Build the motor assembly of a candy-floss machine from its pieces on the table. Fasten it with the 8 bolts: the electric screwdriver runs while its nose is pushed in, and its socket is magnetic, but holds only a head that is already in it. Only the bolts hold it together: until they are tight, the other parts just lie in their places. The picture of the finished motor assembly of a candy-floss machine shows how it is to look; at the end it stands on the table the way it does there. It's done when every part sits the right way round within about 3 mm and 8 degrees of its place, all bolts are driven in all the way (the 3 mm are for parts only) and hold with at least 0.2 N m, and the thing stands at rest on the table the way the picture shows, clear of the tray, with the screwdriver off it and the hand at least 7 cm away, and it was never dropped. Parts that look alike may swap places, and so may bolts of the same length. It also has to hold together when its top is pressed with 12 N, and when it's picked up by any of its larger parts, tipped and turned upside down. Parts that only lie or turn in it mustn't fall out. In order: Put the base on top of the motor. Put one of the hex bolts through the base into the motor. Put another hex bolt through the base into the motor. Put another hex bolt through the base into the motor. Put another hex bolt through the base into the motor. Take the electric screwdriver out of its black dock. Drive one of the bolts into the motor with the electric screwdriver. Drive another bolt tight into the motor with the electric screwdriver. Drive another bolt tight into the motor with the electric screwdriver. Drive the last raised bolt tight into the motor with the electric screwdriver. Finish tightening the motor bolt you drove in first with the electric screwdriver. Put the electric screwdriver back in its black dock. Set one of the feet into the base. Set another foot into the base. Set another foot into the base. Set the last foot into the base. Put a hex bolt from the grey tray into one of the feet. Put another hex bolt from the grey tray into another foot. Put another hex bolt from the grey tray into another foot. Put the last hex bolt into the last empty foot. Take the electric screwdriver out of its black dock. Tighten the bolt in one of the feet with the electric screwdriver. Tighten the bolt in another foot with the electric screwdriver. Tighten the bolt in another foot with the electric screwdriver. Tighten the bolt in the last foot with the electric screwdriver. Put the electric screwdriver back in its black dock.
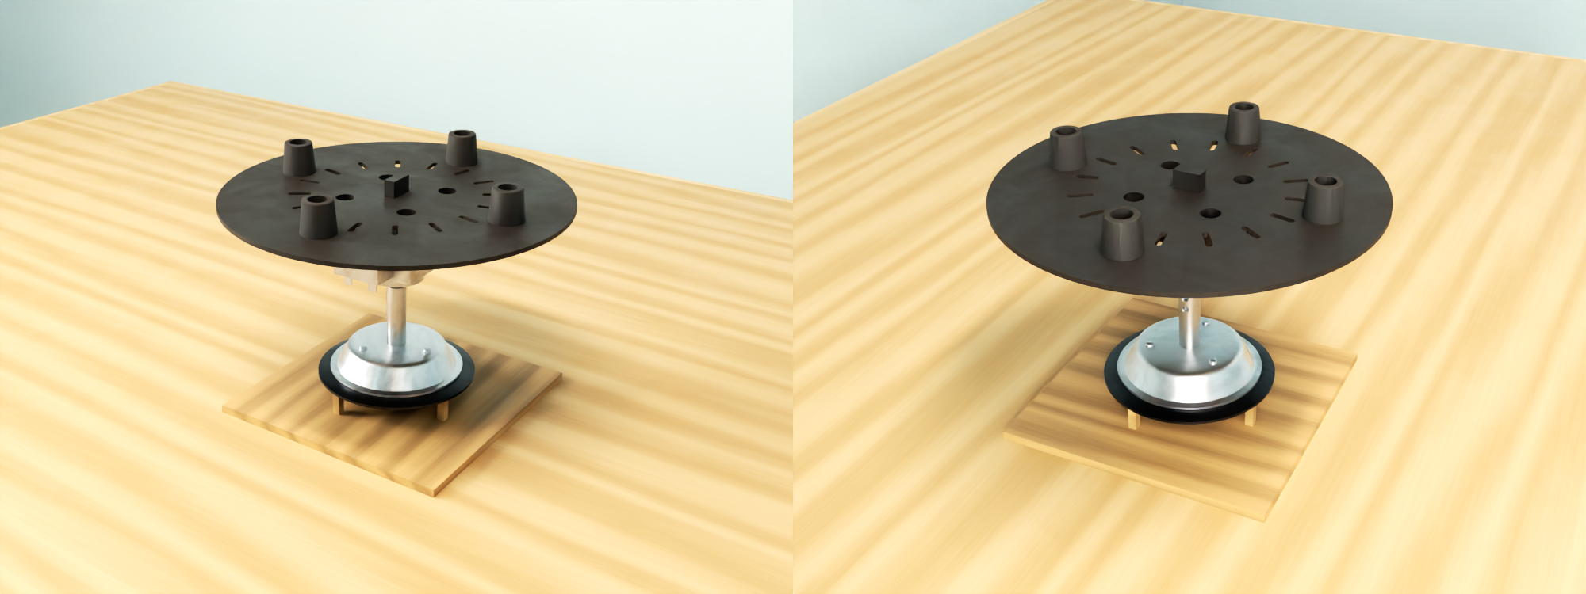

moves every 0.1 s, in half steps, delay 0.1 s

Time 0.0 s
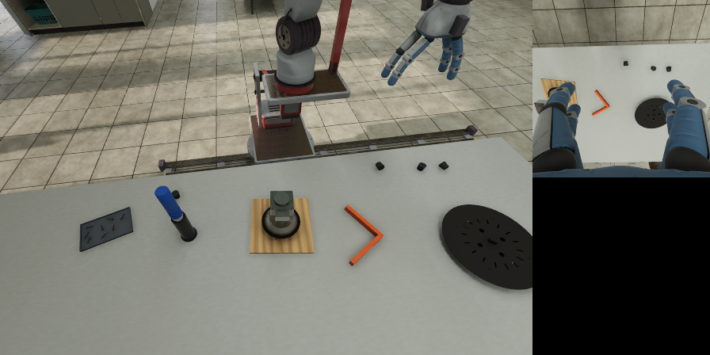C552 R589580392500600500599500512126t518426647i518574647m482574647r482426647e540491469

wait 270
B500505500
B500516500
B500530500
B500542500
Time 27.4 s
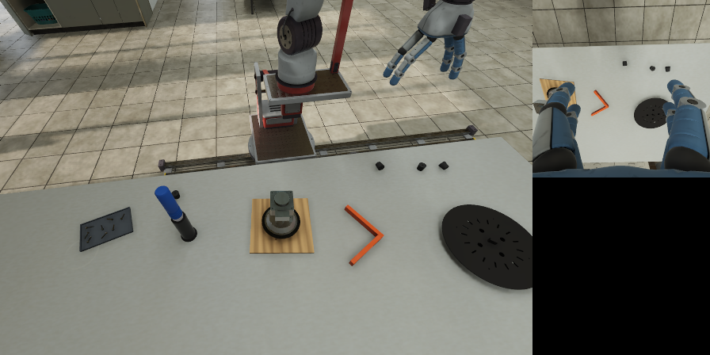C552 R593580392500600500599500512126t518426647i518574647m482574647r482426647e546491469

B500551500
B500558500
B500562500
B500563500
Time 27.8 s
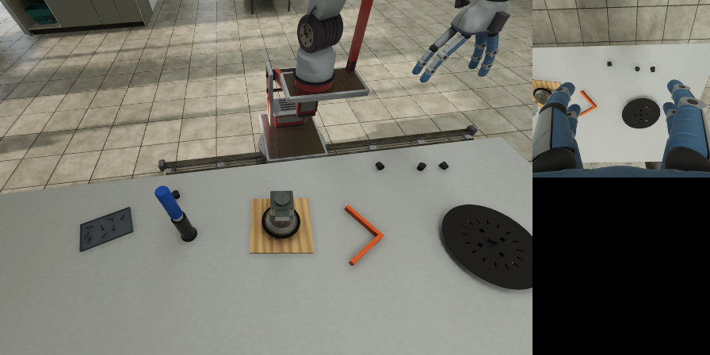C552 R616580395500600500599500512126t518426647i518574647m482574647r482426647e570491472

B500561500
B500555500
B500547500
B500536500
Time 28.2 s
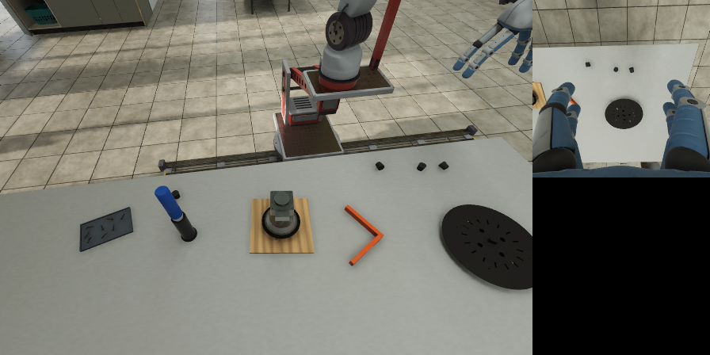C552 R641580398500600500599500512126t518426647i518574647m482574647r482426647e594491475

B500524500
B500511500
hold
hold
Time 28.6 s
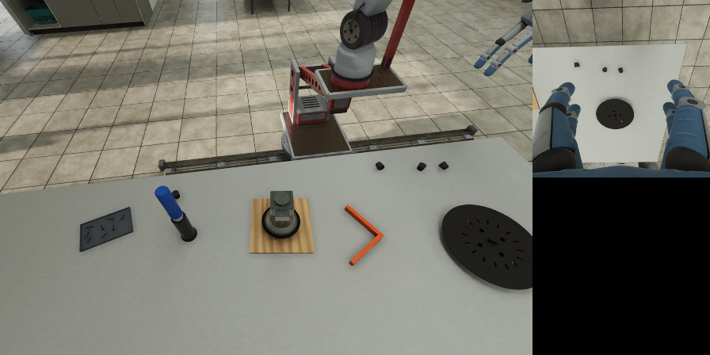C552 R650580399500600500599500512126t518426647i518574647m482574647r482426647e601491476

hold
hold
hold
hold
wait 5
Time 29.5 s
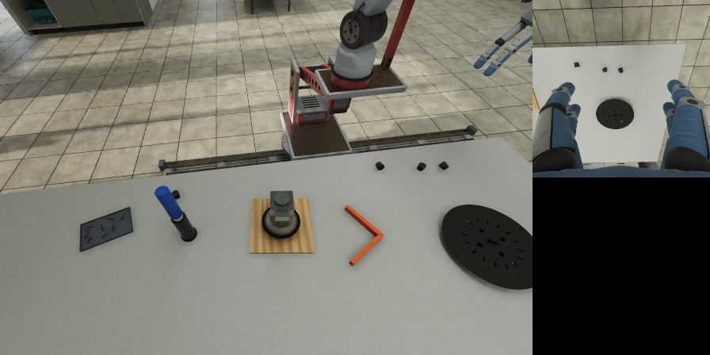C552 R650580399500600500599500512126t518426647i518574647m482574647r482426647e601491476

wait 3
R491498495
R475496488
R458498481500510500500
R446502477500528500500
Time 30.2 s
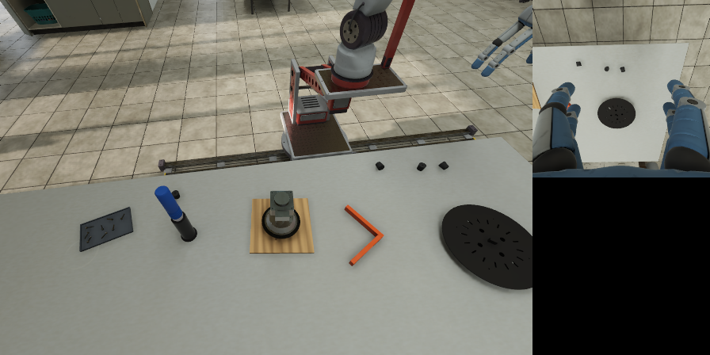C552 R645579397500600500600500509126t518426647i518574647m482574647r482426647e599491476

R436510475500546500500
R426516472500556500500
R417520467500560500500
R408522464499562502500
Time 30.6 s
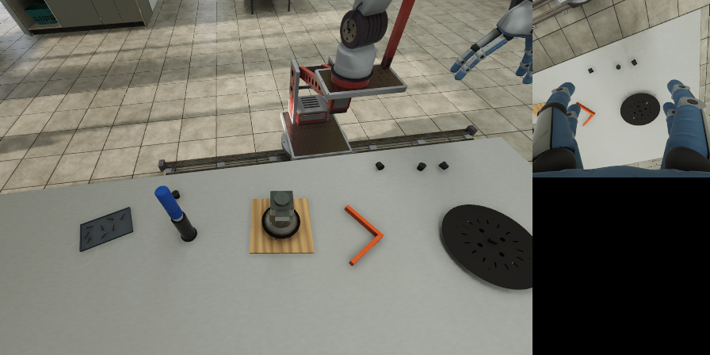C552 R629582390501600500596499470126t518426647i518574647m482574647r482426647e596491474

R403524464499560502500
R403526464499558502500
R403526464499554502500
R405528465500552500500
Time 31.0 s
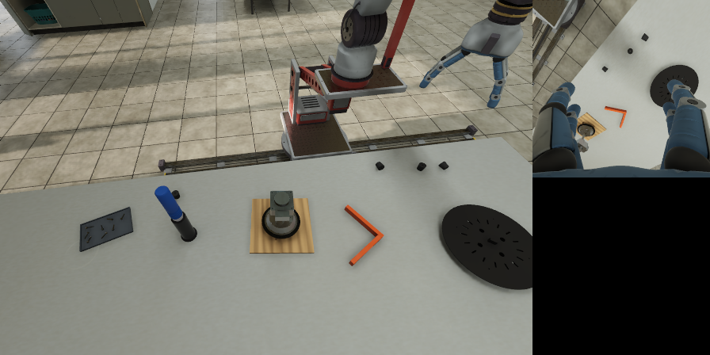C552 R608588382500600500574500432126t518426647i518574647m482574647r482426647e592492470

R405526465500550500500
R404526462499548502500
R404524462499548502500
R404526462499548502500
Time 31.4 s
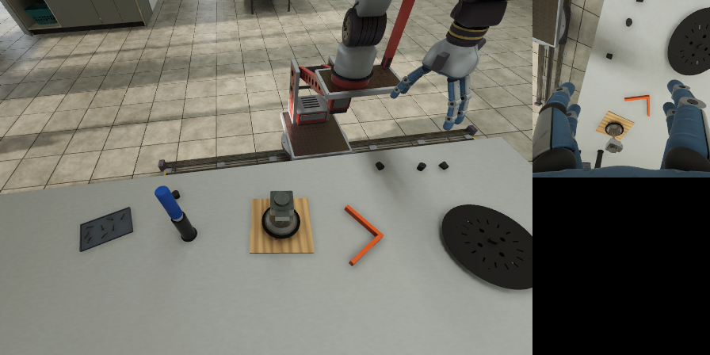C552 R587594374501600500544500410126t518426647i518574647m482574647r482426647e586495462

R403526460499548502500
R403528460501546503500
R404528458500546500500
R406530459500548500500
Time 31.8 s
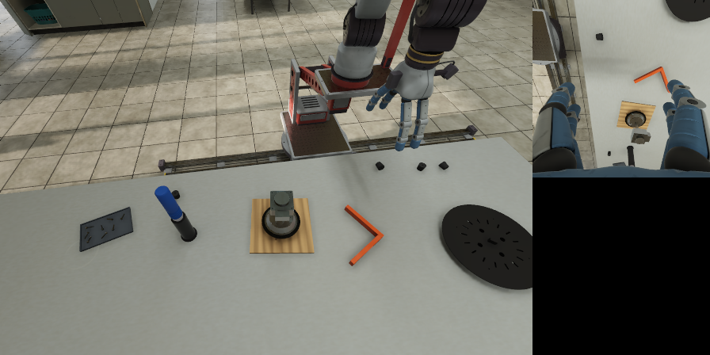C552 R566600365501600500509500400126t518426647i518574647m482574647r482426647e579500451

R405532461499548502500
R402532461499548502500
R402530461499550502500
R402532461499552502500
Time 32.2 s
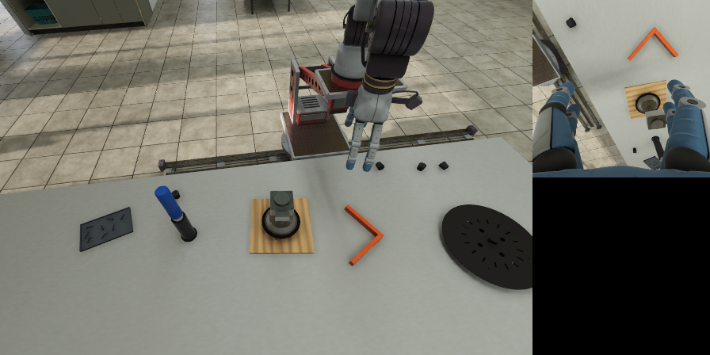C552 R545607356501600501472501404126t518426647i518574647m482574647r482426647e569507440

R403530464499554502500
R400532465499558502500
R405532465499560502500
R410532463500562500500
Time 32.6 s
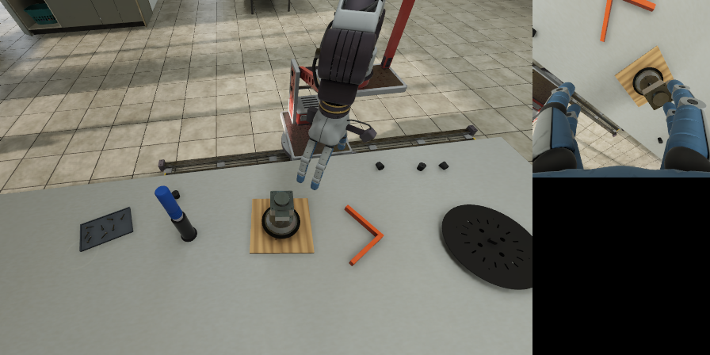C552 R524613348500600500434501425126t518426647i518574647m482574647r482426647e558518430

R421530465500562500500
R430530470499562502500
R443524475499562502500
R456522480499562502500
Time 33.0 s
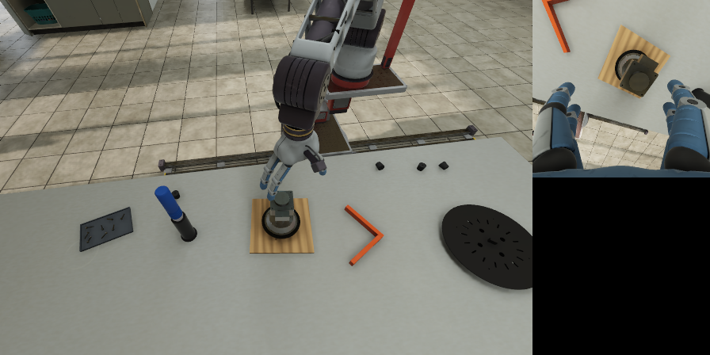C552 R508620342501600501407501463126t518426647i518574647m482574647r482426647e548531423

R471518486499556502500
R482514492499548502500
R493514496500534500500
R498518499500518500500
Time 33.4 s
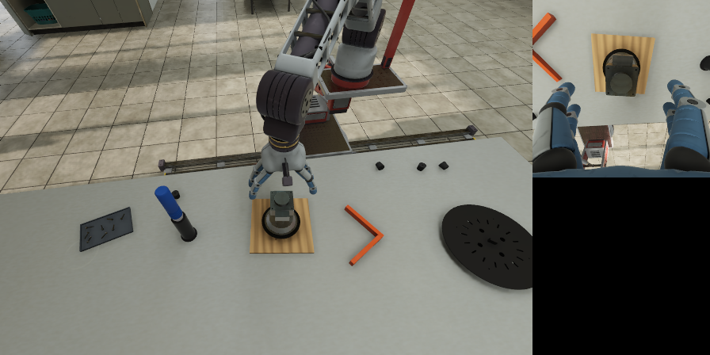C552 R504623340500600500400500498126t518426647i518574647m482574647r482426647e545535420

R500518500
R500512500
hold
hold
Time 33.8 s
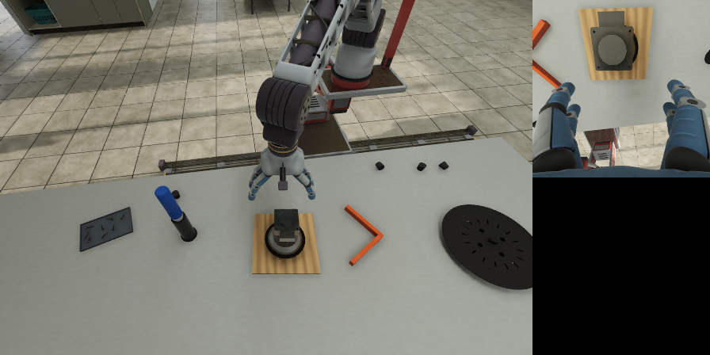C552 R504626340500600500400500501126t518426647i518574647m482574647r482426647e545536420

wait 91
R502494492
R505486482
R508484470500502500500
R510486458
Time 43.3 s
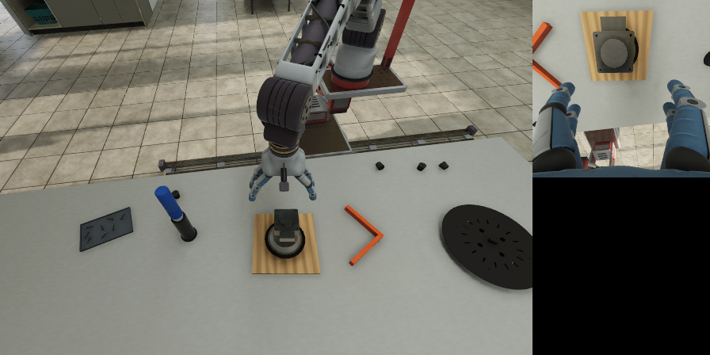C552 R505624337500600500400500501126t518426647i518574647m482574647r482426647e546538418

R511494456
R510502462
R507512476
R503520490
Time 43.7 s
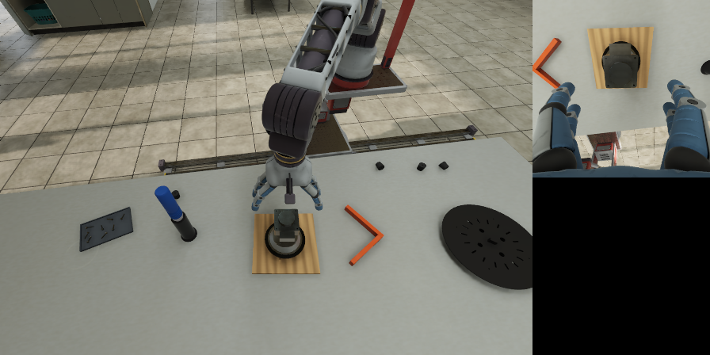C552 R507623328500600501400500501126t518426647i518574647m482574647r482426647e546547413

R501514498497502501500
R500508500
R499500502500500500500
hold
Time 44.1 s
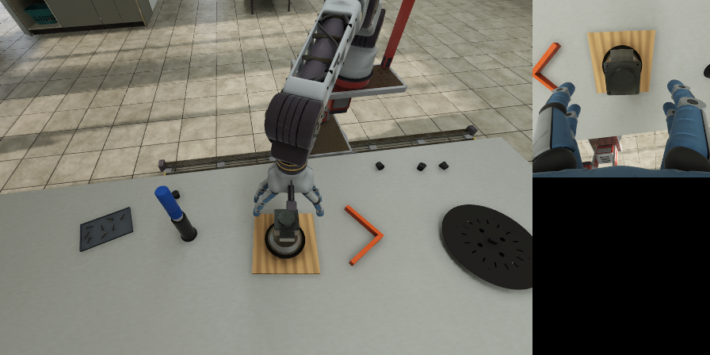C552 R507626328500600500400500502126t518426647i518574647m482574647r482426647e546547413

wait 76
Rt500501500
R510492499t500504500i500496500m500496500r500504500
R522478498t500507500i500493500m500493500r500507500
R546476496t500509500i500490500m500490500r500510500
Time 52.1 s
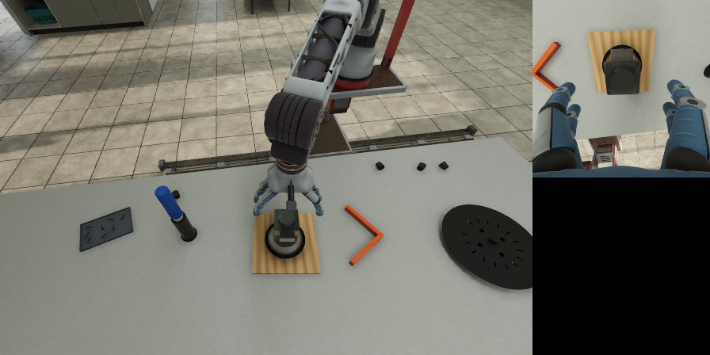C552 R508624328500600500400500502126t518429647i518571647m482571647r482429647e547545413

R570484493t500510500i500490500m500490500r500510500
R593496493t500508500i500490500m500490500r500510500
R604502494t500507500i500489500m500489500r500510500
R607508493500494500500t500505500i500489500m500489500r500511500
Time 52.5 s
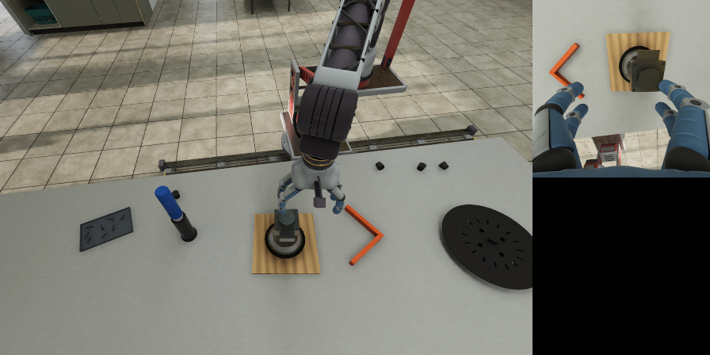C552 R525622327500600500400500502102t518441647i518558647m482558647r482442647e557537414

R604512494500484500500t500506500i500489500m500489500r500511500
R604516494500474500500t500506500i500489500m500489500r500511500
R604518494500466500500t500507500i500489500m500489500r500511500
R605520492500464500500t500508500i500489500m500489500r500511500
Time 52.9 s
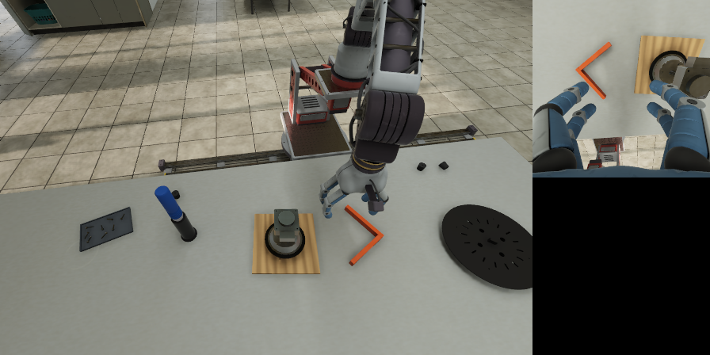C552 R548625326499600500401499488081t518449647i518545647m482545647r482455647e569533414

R603524492501464498500t500509500i500489500m500489500r500511500
R603524492501464498500t500509500i500488500m500488500r500511500
R603520492498464499500t500508500i500488500m500488500r500512500
R603522492498464499500t500509500i500488500m500488500r500512500
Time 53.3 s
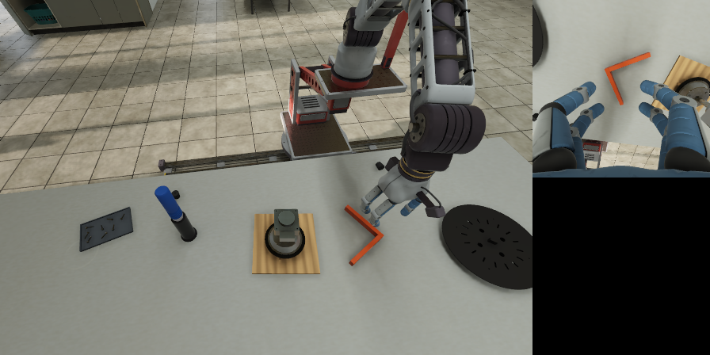C552 R571629324500600500408500461056t518459647i518531647m482531647r482468647e580533412

R602526493501464498500t500510500i500494500m500494500r500506500
R602526493501464498500t500511500i500495500m500495500r500505500
R603526492500464500500t500511500
R603528492500464500500t500506500
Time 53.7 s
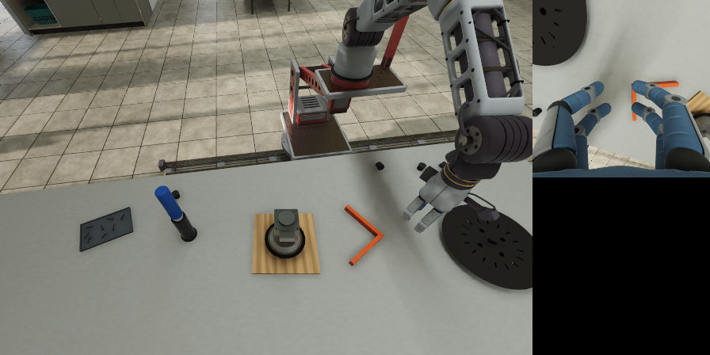C552 R593635323500600500422500438035t518472647i518522647m482522647r482477647e591537410

R602532493500464500500i500498499m500498499r500502499
R601532492498472499500t500503500i500500499m500500499r500501500
R602536491498482499500
R600534490500490500500m500501500
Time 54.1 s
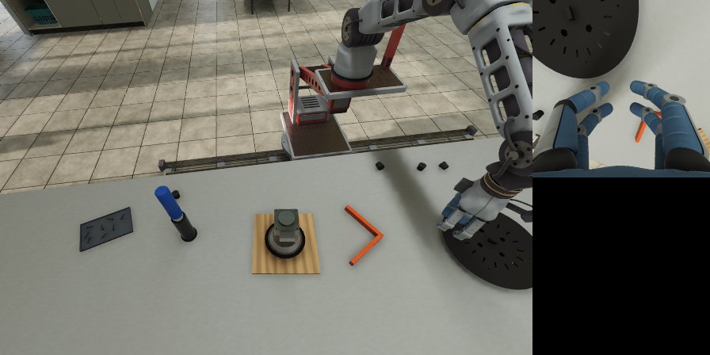C552 R615642321500600500438500421027t518478647i518521646m482521646r482479647e603544407

R599534491
R591532494
R578530496
R559528497
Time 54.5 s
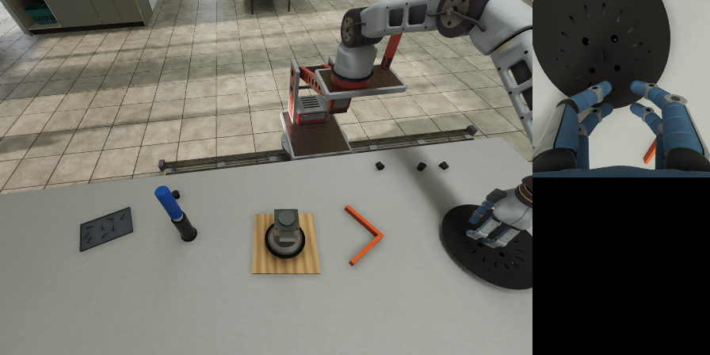C552 R636649320499600500441500419026t518479647i518521646m482521646r482479647e614554405

R540522497
R521514500
hold
hold
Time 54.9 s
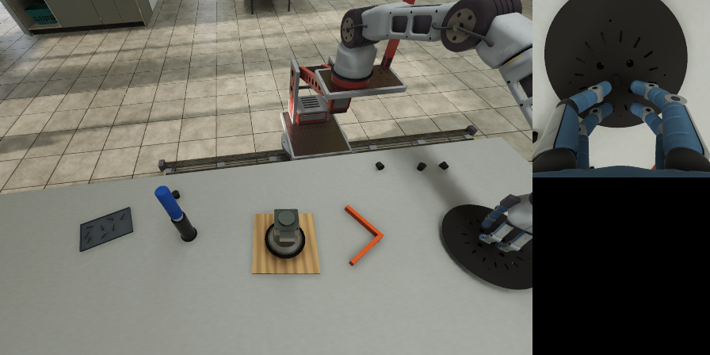C552 R644653320499600500441500419026t518479647i518521646m482521646r482479647e617558404

hold
hold
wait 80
R502504501501498498500
R503510502501494498500
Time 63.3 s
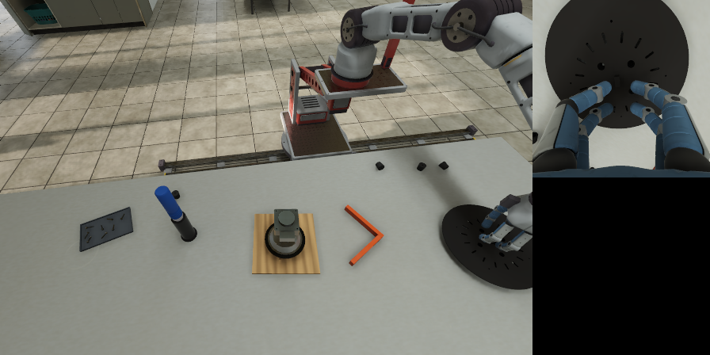C552 R644653320500600500441500419026t518479647i518521646m482521646r482479647e617558404

R504516505500492500500
R504520505500492500500
R503522504
R501522503500498500500
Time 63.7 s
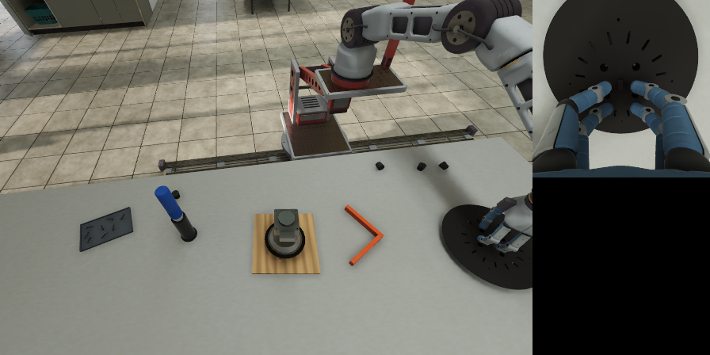C552 R644657320500600500445501416026t518479647i518521646m482521646r482479647e617559404

R502516501
R500510500
hold
hold
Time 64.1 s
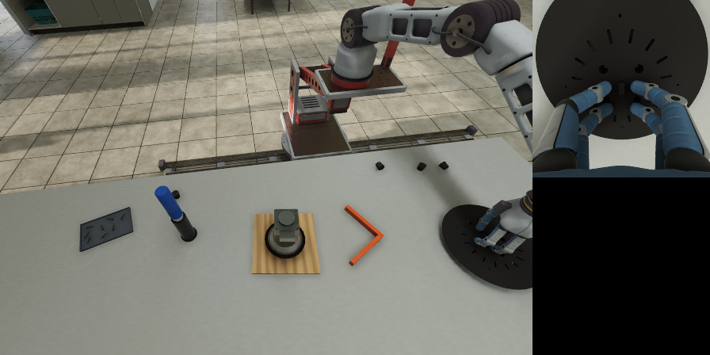C552 R644660321500600500446500416026t518479647i518521646m482521646r482479647e617560403

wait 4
Rt500502500r500502500
Rt500506500i500497501m500496501r500506500
Ri500496501
Rt500506499i500496500m500495500r500506499
Rt500506500i500494500m500494500r500506500
Rt500506500i500494500m500494500r500506500
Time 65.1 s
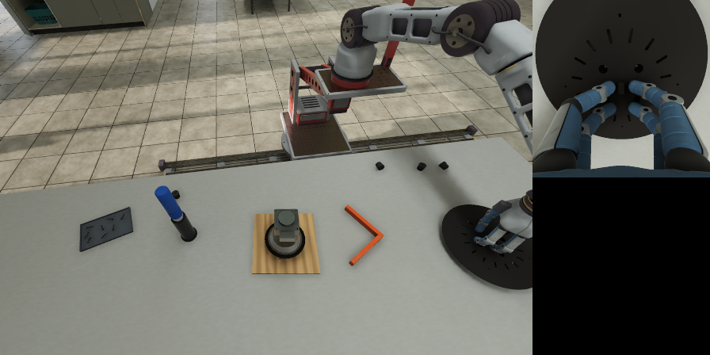C552 R644660321500600500446500416016t518486647i518518647m482517647r482485647e617560403

Rt500505500i500495500m500494500r500505500
Rt500506500i500494500m500494500r500506500
Rt500500499i500494500m500494500r500506500
Ri500499500m500494500
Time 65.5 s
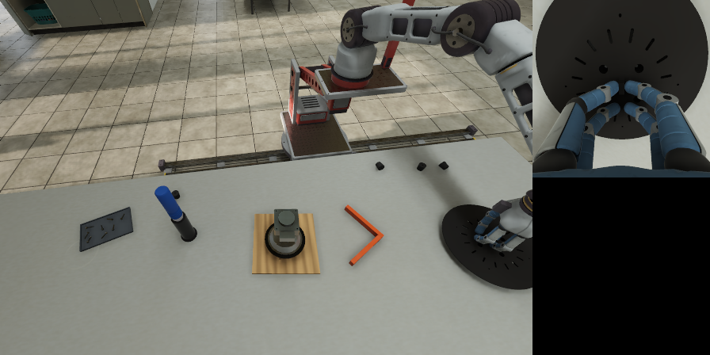C552 R645660321500600500446500416005t518491648i518512647m482510647r482492647e617560403

Rt500505498i500495498m500496498r500503498
Rt500512496i500488495m500489494r500510494
Rt500517493i500481490m500482490r500518490
Rt500517492i500478489m500480489r500520489
Ri500478488
Rm500481490
Ri500478489
hold
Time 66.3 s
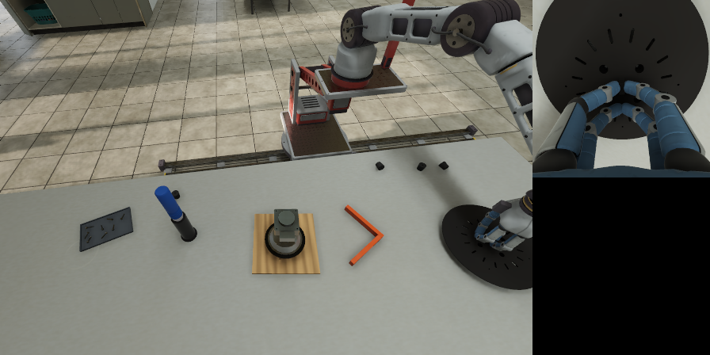C552 R644660321500600500446500416002t518492647i518510647m482506646r482495646e617560403

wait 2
R500488500
R497474501
R486460501
R469454503
R446448502
